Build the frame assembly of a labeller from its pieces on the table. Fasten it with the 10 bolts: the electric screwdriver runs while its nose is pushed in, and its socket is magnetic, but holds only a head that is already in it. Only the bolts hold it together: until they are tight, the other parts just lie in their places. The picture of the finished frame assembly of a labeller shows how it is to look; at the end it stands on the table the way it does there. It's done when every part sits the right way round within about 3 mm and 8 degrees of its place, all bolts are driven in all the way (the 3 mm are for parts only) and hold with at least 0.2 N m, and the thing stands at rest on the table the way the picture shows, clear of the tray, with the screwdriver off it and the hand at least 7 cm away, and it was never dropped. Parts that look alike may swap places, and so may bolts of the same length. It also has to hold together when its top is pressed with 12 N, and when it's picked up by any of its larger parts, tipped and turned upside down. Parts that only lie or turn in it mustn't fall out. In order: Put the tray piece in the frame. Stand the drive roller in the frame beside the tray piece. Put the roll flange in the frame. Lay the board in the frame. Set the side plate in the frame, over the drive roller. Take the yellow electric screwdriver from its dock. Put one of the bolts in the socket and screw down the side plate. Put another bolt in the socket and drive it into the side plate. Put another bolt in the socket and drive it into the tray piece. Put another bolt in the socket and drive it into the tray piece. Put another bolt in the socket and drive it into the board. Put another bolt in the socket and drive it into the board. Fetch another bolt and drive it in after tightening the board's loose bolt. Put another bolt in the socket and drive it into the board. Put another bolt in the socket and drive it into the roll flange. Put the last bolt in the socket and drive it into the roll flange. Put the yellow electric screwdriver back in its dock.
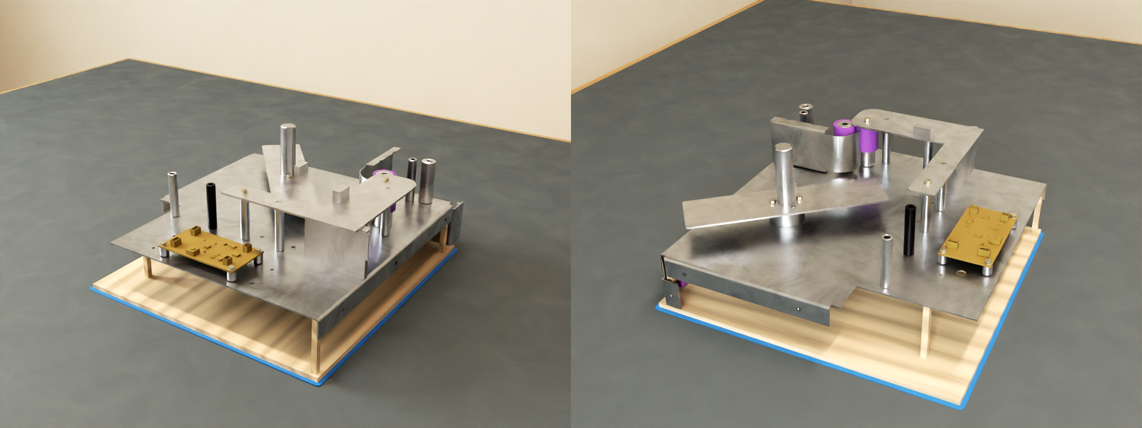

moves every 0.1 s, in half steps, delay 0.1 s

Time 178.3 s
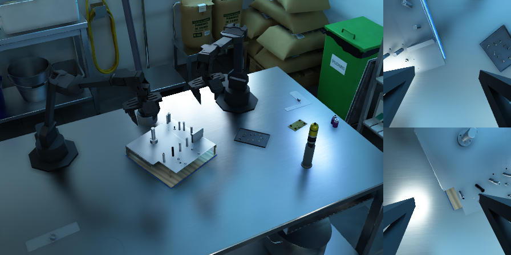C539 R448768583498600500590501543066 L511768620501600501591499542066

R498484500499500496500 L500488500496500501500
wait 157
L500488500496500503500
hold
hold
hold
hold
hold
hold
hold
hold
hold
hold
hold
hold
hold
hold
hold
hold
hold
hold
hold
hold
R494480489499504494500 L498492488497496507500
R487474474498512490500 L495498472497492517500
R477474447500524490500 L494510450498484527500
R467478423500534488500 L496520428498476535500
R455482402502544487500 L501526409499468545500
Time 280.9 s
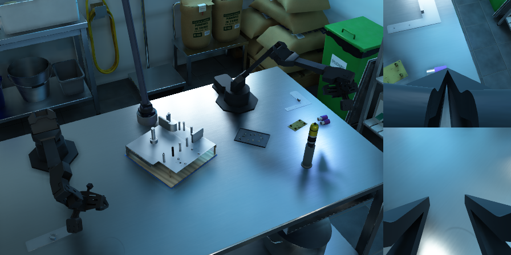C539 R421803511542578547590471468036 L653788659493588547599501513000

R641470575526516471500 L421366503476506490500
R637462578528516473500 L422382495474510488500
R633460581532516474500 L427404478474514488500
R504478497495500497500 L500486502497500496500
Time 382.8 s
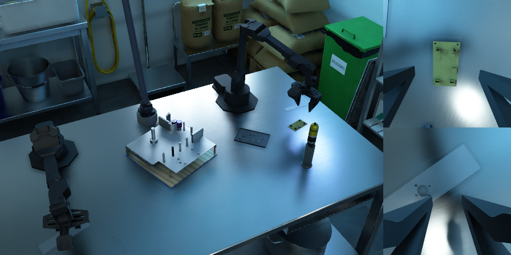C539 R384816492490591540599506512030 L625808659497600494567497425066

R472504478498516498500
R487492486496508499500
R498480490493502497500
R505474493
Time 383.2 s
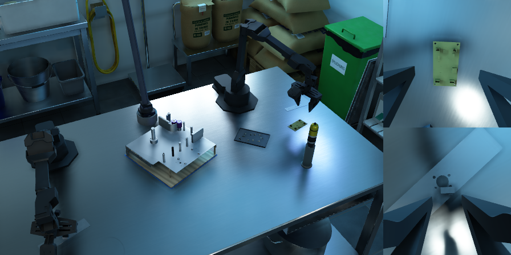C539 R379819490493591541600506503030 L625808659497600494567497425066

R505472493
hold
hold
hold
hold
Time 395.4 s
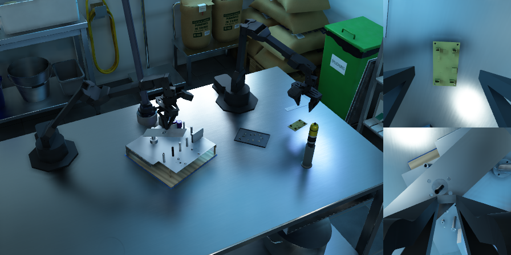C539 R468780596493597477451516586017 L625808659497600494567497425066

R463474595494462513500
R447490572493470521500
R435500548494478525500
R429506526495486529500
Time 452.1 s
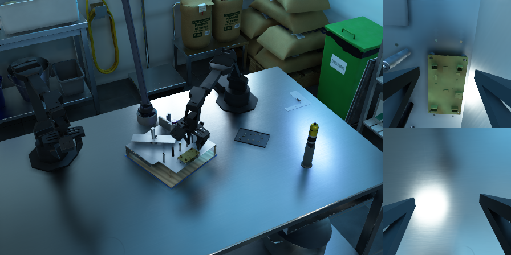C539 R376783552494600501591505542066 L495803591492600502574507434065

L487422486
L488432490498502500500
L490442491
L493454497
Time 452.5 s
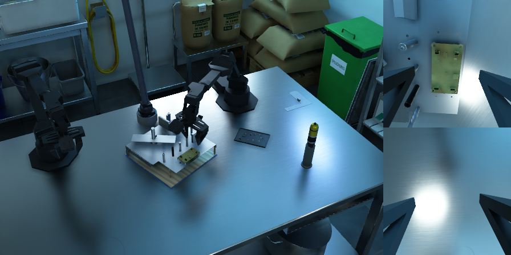C539 R376783552494600501591505542066 L494794590492600503574507433066

L496464499494500501500
L498470498
L498474498
L498474498494500503500
hold
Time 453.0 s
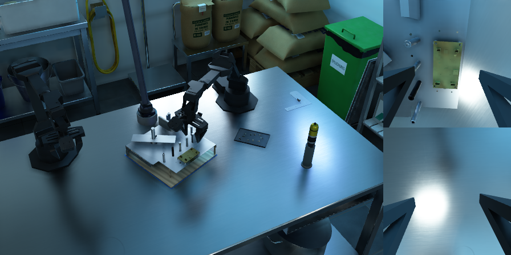C539 R376783552494600501591505542066 L494792590493600503574507433066

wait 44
L506472497494498503500
L523464494492492503500
L549458490495486505500
L579454485495476505500
L604448480495468505500
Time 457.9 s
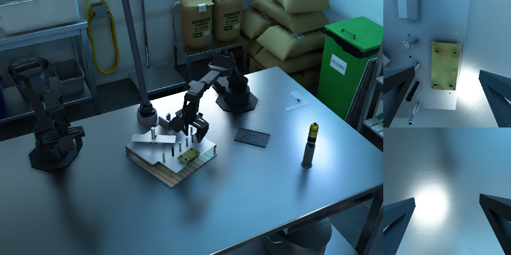C539 R376783552494600501591505542066 L497792589493600503576508435066

L626450479496462503500
L637452483496458503500
L644454488496456503500
L648454497496456503500
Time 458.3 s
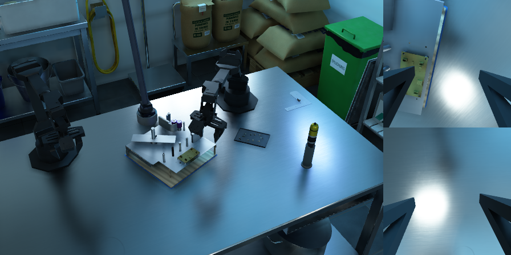C539 R376783552494600501591505542066 L516790585492600504587509452066

L647454505496456503500
L646456512496454503500
L645456520496454503500
L644456526496454501500
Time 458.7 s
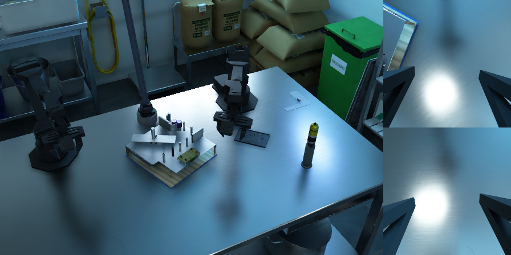C539 R376783552494600501591505542066 L540789586490599505596510476066

L643456532498454500500
L641458539498452500500
L638460550498452500500
L636460558498452500500
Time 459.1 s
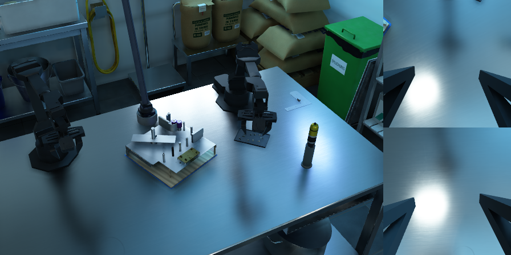C539 R376783552494600501591505542066 L563787590489599505599511502066

L633460567498452500500
L628462572498450500500
L623464579498450502500
L618466585498450502500
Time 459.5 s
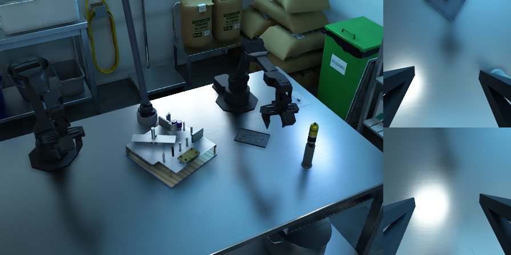C539 R376783552494600501591505542066 L585785600487599504595511529066

L613468592498450500500
L609472601498448500500
L601476607498446500500
L596482610498446500500
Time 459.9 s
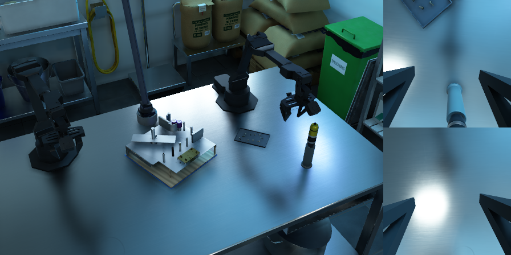C539 R376783552494600501591505542066 L603785615484599503583512555066

L588486615498446500500
L581492618498444500500
L574496623498444500500
L567500629500442500500
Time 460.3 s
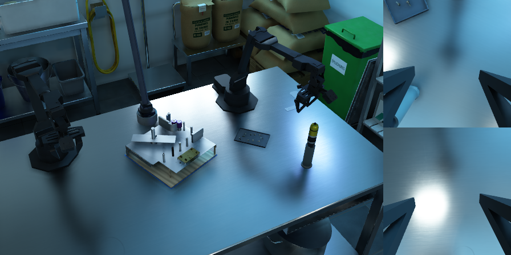C539 R376783552494600501591505542066 L618786633481598500562512577066

L559502634500442500500
L548502638500440500500
L538504640500440500500
L528506641500438500500
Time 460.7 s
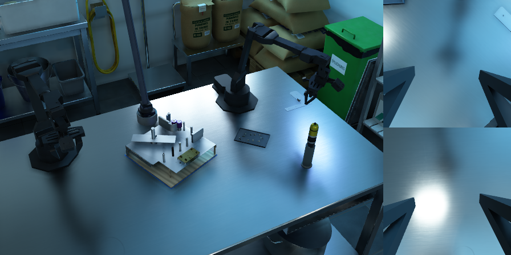C539 R376783552494600501591505542066 L627790655479598496534511594066

L516508643500438502500
L506510643500436502500
L494512643500434502500
L483514641500434502500
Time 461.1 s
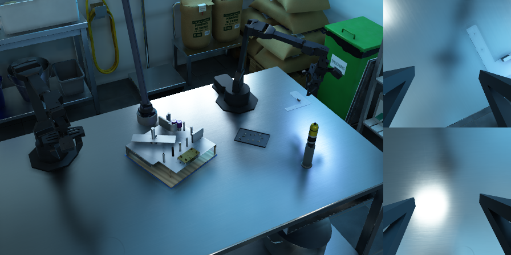C539 R376783552494600501591505542066 L630794678477597490499510600066

L474514634500436502500
L470512621500440502500
L470508598502448500500
L474504571502462500500
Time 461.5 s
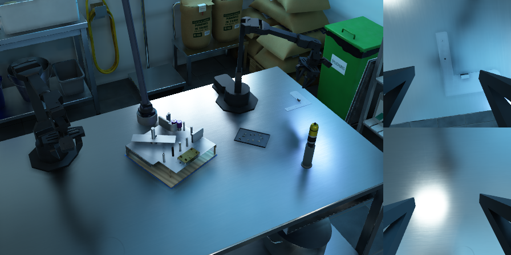C539 R376783552494600501591505542066 L626798699478596483464508593066

L481498546502476498500
L490494524500486498500
L498492511499494496500
L502492502499498496500
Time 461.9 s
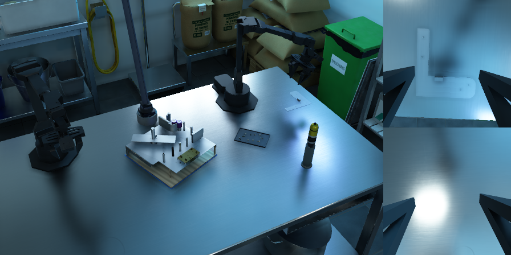C539 R376783552494600501591505542066 L623800707478596481452506587066

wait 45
L508496499
L516504499
L524518500499500496466
L533530501
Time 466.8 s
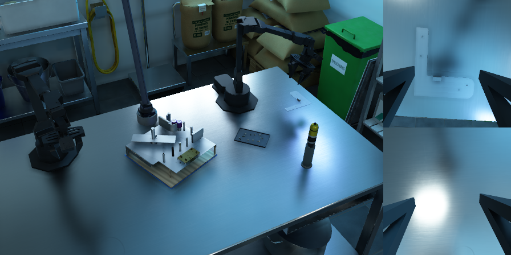C539 R376783552494600501591505542066 L624801707479596481451507587066

L540542499
L547552500
L547558500501500496500
L546558498
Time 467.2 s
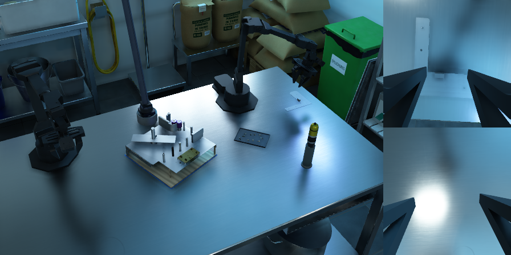C539 R376783552494600501591505542066 L628809707478596481451507587033

L540552499
L534542498
L528528499
L522516498
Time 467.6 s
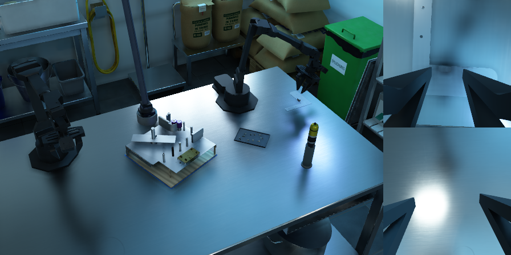C539 R376783552494600501591505542066 L633818707478596481451506587032

L516502499
L510492500501500496500
L508486499
hold
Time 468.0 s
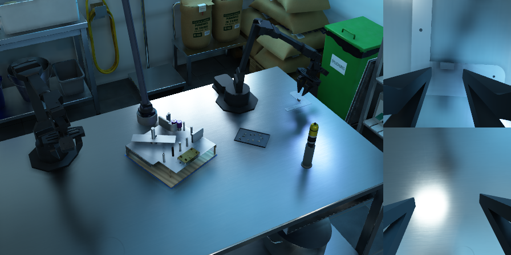C539 R376783552494600501591505542066 L634820707478596481451506587032

L508486499
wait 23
L506492499
L502504498500500498500
L497516496
L493530495
L493536493500500500500
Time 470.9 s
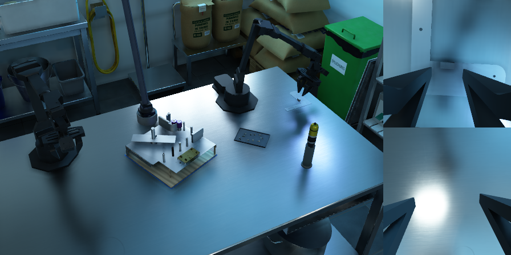C539 R376783552494600501591505542066 L634821707479596481450506587032

L493536493
L495530493
L497522494
L499514496
